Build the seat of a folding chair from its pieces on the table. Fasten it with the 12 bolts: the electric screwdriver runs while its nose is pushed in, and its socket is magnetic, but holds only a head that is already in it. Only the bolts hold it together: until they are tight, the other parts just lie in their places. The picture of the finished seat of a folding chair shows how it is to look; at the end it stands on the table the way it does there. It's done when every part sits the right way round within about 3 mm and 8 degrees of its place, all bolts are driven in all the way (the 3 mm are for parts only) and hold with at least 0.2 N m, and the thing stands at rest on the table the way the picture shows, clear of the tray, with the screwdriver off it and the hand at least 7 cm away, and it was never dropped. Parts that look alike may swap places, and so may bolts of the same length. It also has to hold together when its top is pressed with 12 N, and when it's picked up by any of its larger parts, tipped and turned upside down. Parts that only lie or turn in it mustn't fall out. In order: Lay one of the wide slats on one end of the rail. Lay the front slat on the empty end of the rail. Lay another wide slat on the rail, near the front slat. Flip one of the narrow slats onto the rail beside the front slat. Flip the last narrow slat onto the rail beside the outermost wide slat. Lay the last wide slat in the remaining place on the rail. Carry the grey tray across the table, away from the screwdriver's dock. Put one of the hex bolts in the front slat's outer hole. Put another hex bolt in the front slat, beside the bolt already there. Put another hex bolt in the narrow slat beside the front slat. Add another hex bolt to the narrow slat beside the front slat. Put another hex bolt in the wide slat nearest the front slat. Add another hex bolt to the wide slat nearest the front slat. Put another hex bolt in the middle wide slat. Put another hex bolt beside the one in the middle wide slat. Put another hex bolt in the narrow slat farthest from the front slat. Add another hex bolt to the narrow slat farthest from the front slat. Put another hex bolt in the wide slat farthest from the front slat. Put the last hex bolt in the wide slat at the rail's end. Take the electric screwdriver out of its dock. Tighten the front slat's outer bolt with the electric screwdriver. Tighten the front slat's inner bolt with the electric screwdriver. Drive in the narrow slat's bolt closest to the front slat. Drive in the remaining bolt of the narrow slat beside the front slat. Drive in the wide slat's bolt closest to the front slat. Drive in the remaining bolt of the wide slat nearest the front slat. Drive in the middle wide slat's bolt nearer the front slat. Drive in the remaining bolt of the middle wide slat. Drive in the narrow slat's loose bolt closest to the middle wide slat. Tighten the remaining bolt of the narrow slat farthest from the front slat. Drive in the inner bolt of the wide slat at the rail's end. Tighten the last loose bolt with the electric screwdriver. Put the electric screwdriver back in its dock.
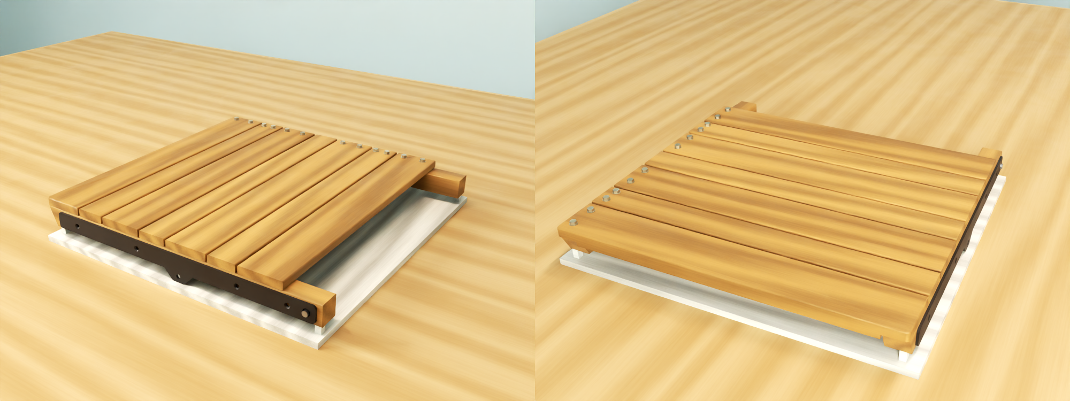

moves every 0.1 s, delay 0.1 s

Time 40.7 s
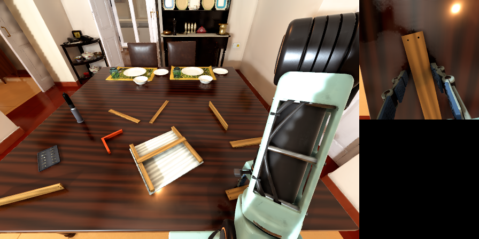C541 R577666318500600499474501596055e549514302

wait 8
R500500500
hold
hold
hold
R501500500500500500460
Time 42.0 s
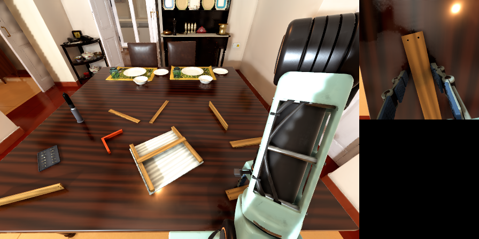C541 R576665318500600499474501596055e548514302

R501499500500500500460
R500500500500500500460
R500500499500500500490
R500500500500500500490
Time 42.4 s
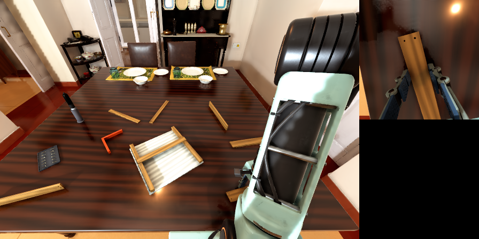C541 R577665318500600499474501596043e548514302

R500500500500500500490
hold
hold
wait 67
R500495500
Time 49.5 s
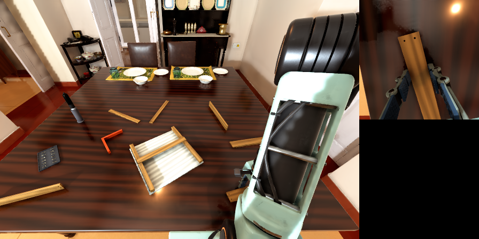C541 R577665318500600499474501596043e549514302

R499485500
R499476500500499500500
R498471501500498500500
R496471503500494500500
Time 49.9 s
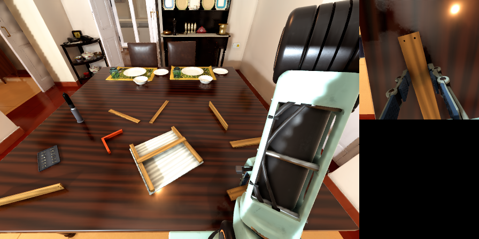C541 R576658318500600500473500596043e544510297

R491475505499488500500
R487482507499482500500
R483490510500475500500
R480496512500471500500
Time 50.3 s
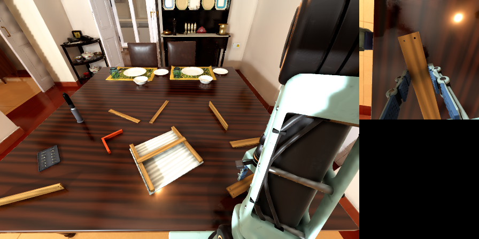C541 R572648321500600499453501588043e538505286

R479498512500470500500
R479499513500470500500
R479500512500470500500
R478500512500470501500
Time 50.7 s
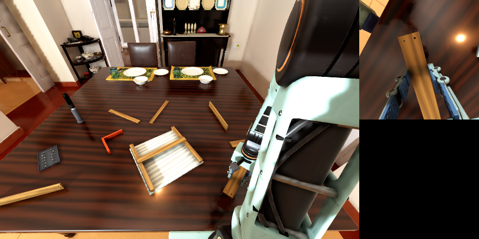C541 R561648327501600499416501553043e536505284

R479499512500470501500
R479499512501470501500
R479500512501470500500
R478500512500470500500
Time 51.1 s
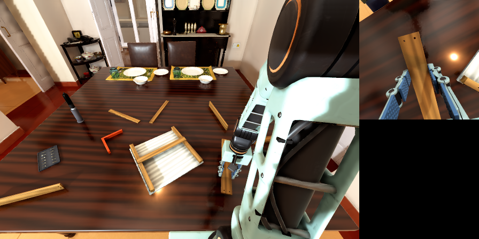C541 R553648331500600499401501516043e535505285

R478500512500470500500
R479500512500470500500
R479499512500470501500
R479499512500470501500
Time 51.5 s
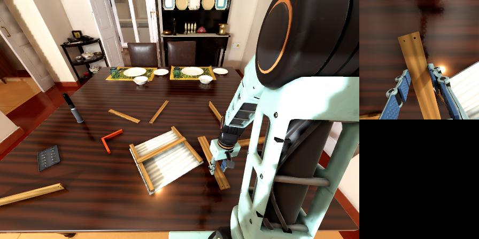C541 R542647337501600499406501465043e533506287

R479499512501470500500e493502505
R478499512501470500500
R478500512500470500500
R479500512500470501500
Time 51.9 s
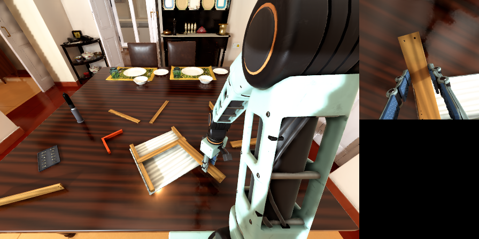C541 R534647342501600500427501431043e531507289

R479500512500470501500
R480499512501470500500
R479500512500470500500
R478500512500470501500
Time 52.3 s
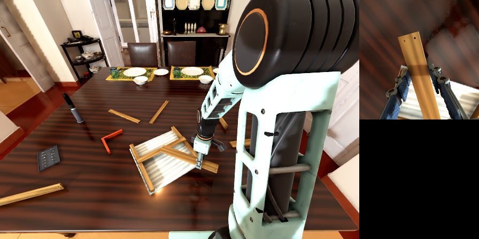C541 R524647347501600500465501406043e530508292

R478500513500470501500
R478499512501470500500
R478499512501470500500
R479500512501471501500
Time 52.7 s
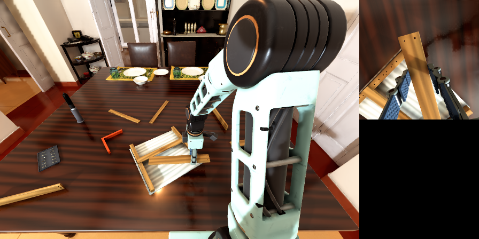C541 R514647352501600501516500401043e528510297

R481500511500473501500
R484501509500478500500
R488504507500483500500
R492509504500488501500
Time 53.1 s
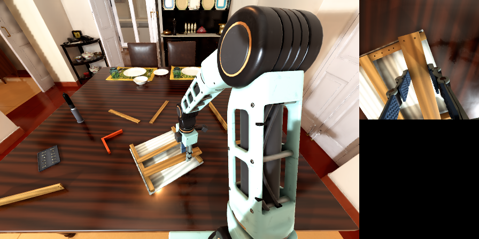C541 R507648356501600501546500411043e528512300

R496513503501494501500
R498512501501498500500
R499507500
hold
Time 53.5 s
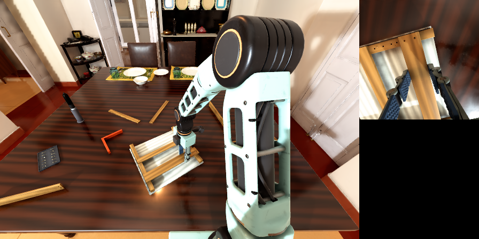C541 R505653357501600501554501416043e527515305

hold
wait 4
R500500500499500500500
hold
hold
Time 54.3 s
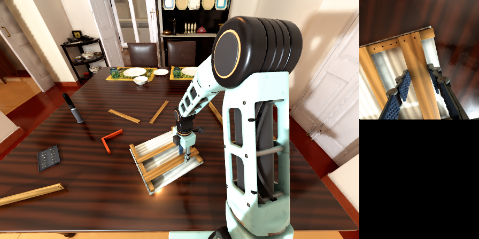C541 R505653357501600501554500416043e527515305

hold
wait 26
R500500501
R500502502
R500503502
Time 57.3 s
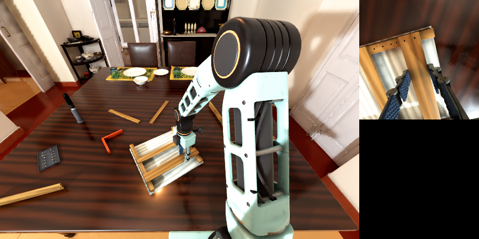C541 R505653357501600501554500416043e527515305

R500503502
R500503501
R500503500
R500503500
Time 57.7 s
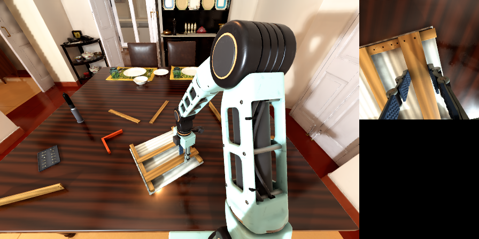C541 R505655357501600500554500416043e527516307

R500502500
R500502500
R500502500
R500503500
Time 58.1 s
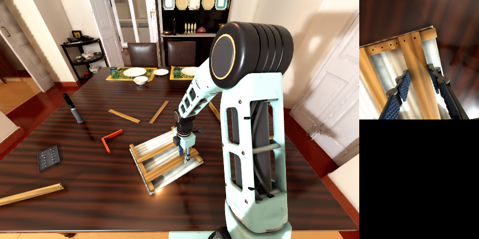C541 R505656358501600501554500416043e527517308

R500503500
R500503500
R500502500
R500502500
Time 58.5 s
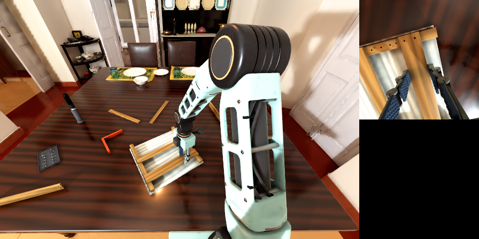C541 R505657357500600500554500416043e527517309

hold
hold
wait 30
R500501501500500500515
R500501501500500500510
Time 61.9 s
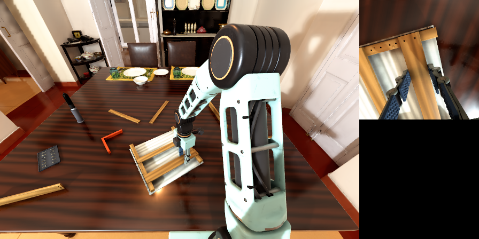C541 R505657358500600500554500416043e527517309

hold
hold
hold
hold
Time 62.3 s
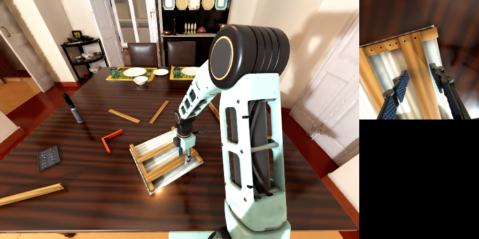C541 R505657358500600500554500416053e527517309

hold
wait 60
R500493500
R501481500500501500507
R505477502500506500500
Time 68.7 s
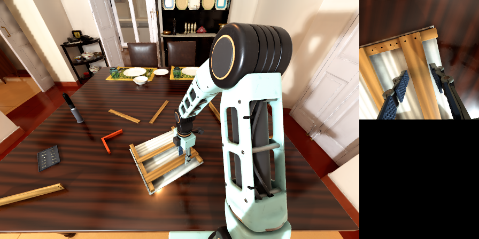C541 R505655358500600500554500416053e527517308

R510481504500512500500
R517489507499518500500
R524495509499526500500
R529499510499530500500e501502502
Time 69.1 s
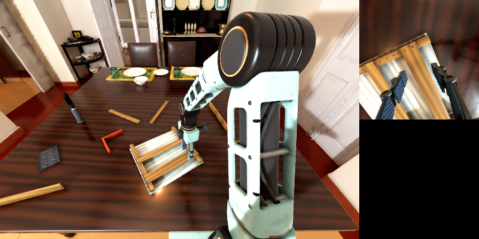C541 R511648360500600500535500406060e529514303

R530500510499531499500
R530500510500531499500
R530500510500532499500
R531500510499532499500
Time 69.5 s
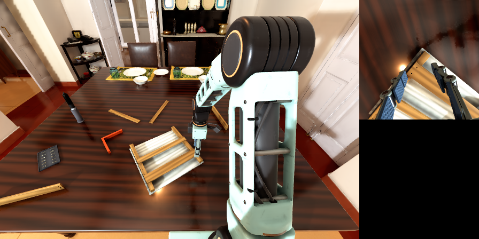C541 R526648365501600499481499402060e530515305

R530500510499531499500
R530500510500532499500
R529499509500532499500
R529499510499531498500
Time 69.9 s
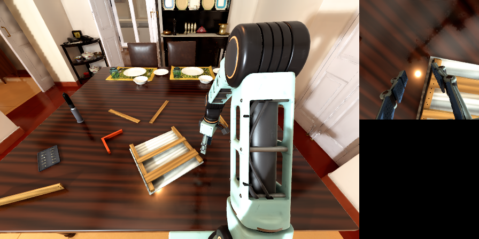C541 R537647369501600497442498418060e532516308

R529500511499531498500
R529500511500531498500
R531499510500532498500
R531500510500532498500
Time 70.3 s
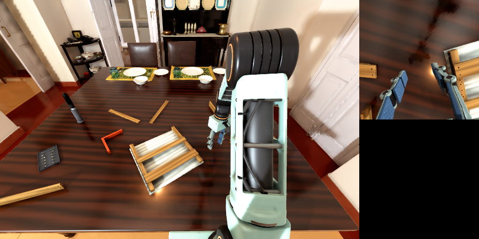C541 R550647374502600496411499454060e533519312

R530500511500531498500
R531500511500532498500
R531499510500532498500
R531499510500532498500
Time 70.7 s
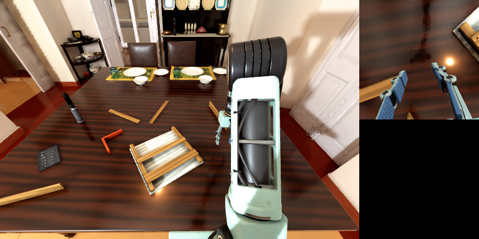C541 R566647379502600494400502507060e536525318

R529500510499531498500
R529500511499531497500e501516516
R529500511500531497500
R529500511500532497500
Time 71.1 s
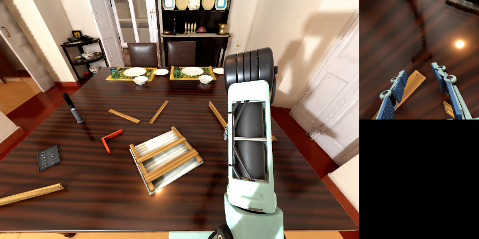C541 R578647384502600492414506551060e537532325

R531500510500532497500
R530500510500531497500
R530500510500532497500
R528500510500529497500
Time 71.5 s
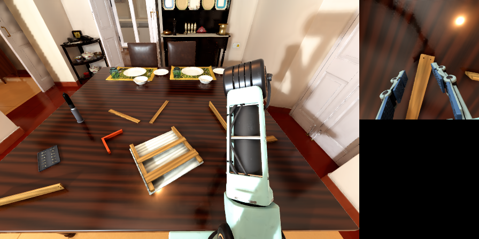C541 R592647388502599490448509585060e542540331

R525501509500526497500
R521500507500522497500
R515500505500516498500
R509500502501509499500
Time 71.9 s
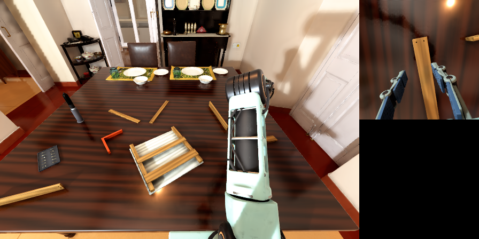C541 R601647391502599489479511597060e546547335

R504500501501503499500
hold
R499500501500500500500
hold
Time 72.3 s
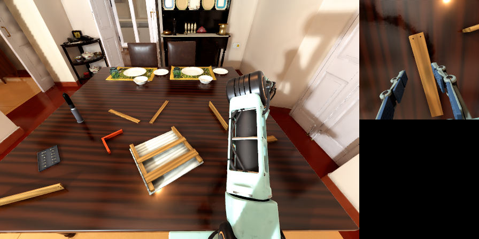C541 R602647391502599489482511598060e546547335

hold
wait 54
R500502500500500500494
R500511501
R499521503
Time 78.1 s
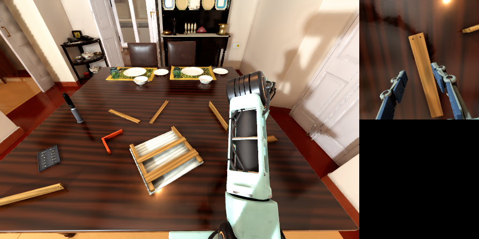C541 R602649391502599490482511598054e547548336

R499529503
R500530503
R500526501
R500519501
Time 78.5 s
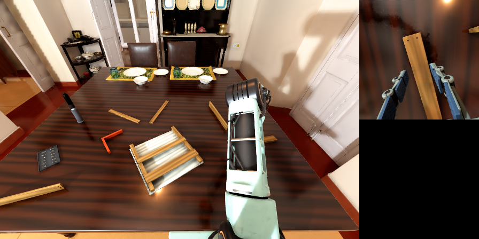C541 R601660392502599489482511598054e548553338

R500513500
R500508500e497506503
R500504500
R499502500
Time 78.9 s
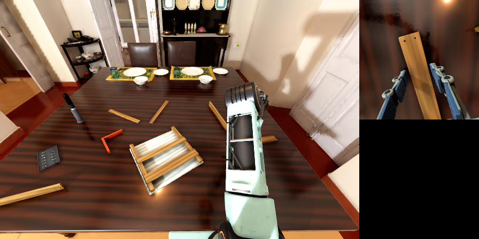C541 R601665393502599489482511598054e548557340

R500502500
hold
hold
hold
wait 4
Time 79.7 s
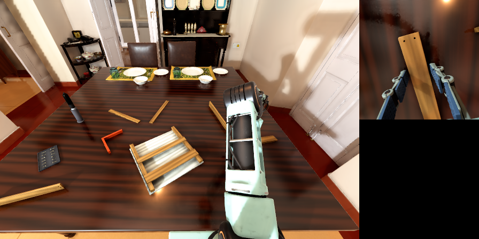C541 R601665393502599490482510598054e547557340

hold
R500501500
R500500500
hold
R500499500
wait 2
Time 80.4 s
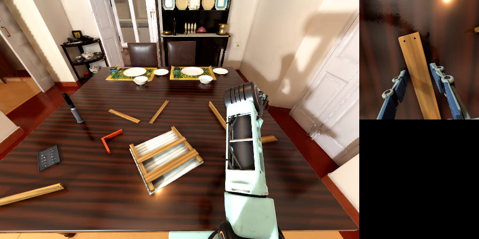C541 R601665393502599490482511598054e547557340

R500500500500500500460
R500500500500500500460
R500500500500500500460
R500500500500500500490
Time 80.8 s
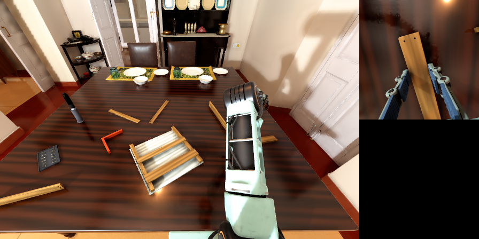C541 R601664393502599490482511598043e547557340

R500500500500500500490
R500500500500500500490
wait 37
R500495500
R500485500
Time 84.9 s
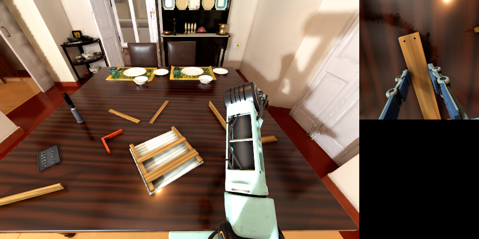C541 R601664393502599489482511598042e547556339

R499476500
R496470500500497500500
R490471500499492500500
R482475502500486500500
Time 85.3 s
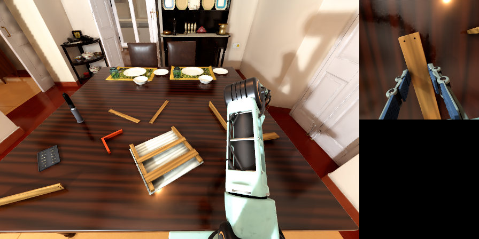C541 R600654393502599490479510597042e545549337

R474483503500479500500
R467491504500473500500
R464498504500471500500
R462500505500470501500
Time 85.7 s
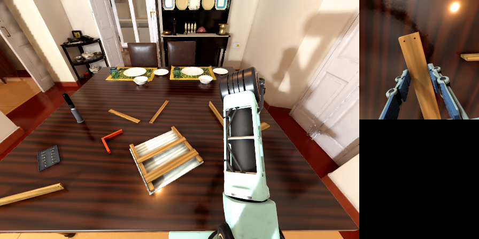C541 R588648394505600492448510585042e537542333

R461499505500469501500
R463498504501470501500
R463499504501470501500
R461499504500469501500
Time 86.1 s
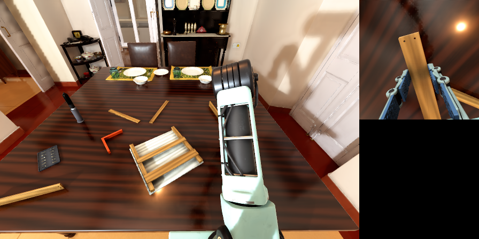C541 R572647396507600496415508553042e531536328

R461499505500469501500
R461499505500470502500
R463500504500470501500
R463499504500470501500e489495495
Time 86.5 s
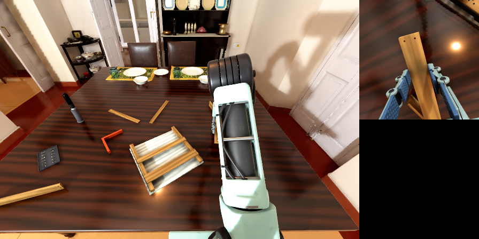C541 R555647398507600499401507509042e528533326

R461498505500469501500
R462499505500470501500
R462500505500470501500
R462499504500470501500
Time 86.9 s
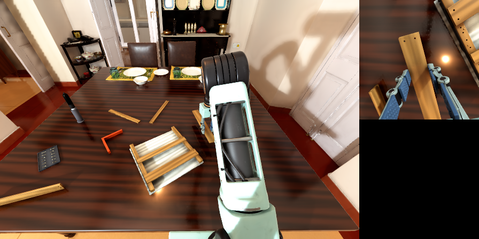C541 R538647400506600502407506463042e524531324

R462499504499470501500
R462499504499470501500
R462500505499469501500
R463500505500470501500
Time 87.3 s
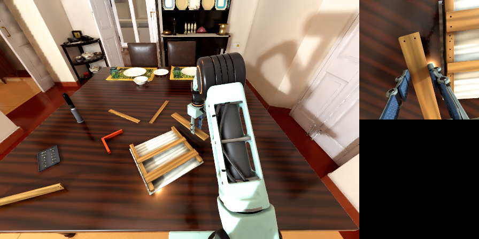C541 R521647402504600502434504425042e521532324

R463500505500470501500
R461499504500469501500
R461499504499469501500
R462500503499470501500
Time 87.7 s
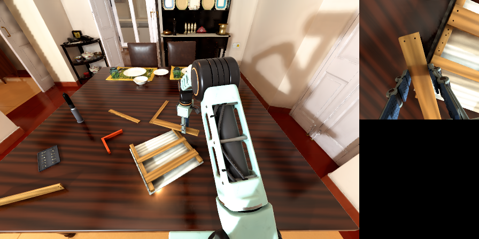C541 R506647403502600503468503405042e519534326

R462500504499470501500
R461499505500470500500
R462499504500470500500
R465500504500472500500
